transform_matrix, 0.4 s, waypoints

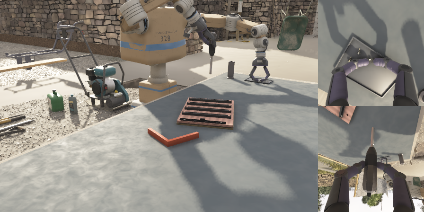R 444 -154 1027, 34 55 -77, -87 50 -2, 22, tips 0 -20 146, 0 19 144. L 540 316 762, 12 -17 -98, -80 -60 0, 9, tips 0 13 130, 0 -13 130. Base. Camera 1091 -1410 1196, -57 75 -33, 79 61 0
right matrix: -0.371 -0.866 0.336 0.444 -0.670 0.500 0.549 -0.154 -0.643 -0.022 -0.766 1.027; gripper: 0.022; thumb: 0.000 -0.020 0.146; index: 0.000 0.019 0.144
left matrix: 0.588 -0.799 0.124 0.540 -0.782 -0.601 -0.165 0.316 0.207 0.000 -0.978 0.762; gripper: 0.009; thumb: 0.000 0.013 0.130; index: 0.000 -0.013 0.130
base: 0.000 0.000 0.000

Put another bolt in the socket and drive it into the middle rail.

right matrix: -0.371 -0.866 0.336 0.444 -0.670 0.500 0.548 -0.154 -0.643 -0.022 -0.766 1.028; gripper: 0.007; thumb: 0.000 0.013 0.129; index: 0.000 -0.026 0.114
left matrix: 0.588 -0.799 0.124 0.541 -0.782 -0.601 -0.166 0.316 0.207 0.001 -0.978 0.761; gripper: 0.000; thumb: 0.000 0.008 0.130; index: 0.000 -0.008 0.130
